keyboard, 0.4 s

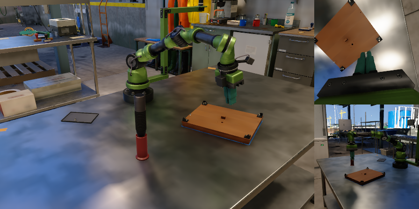R 272 369 864, 21 97 11, 47 0 -88, 6. Camera 534, -1 40 91, 100 2 0

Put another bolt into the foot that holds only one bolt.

> d68 f40 w48 i3 e6 l6 x6
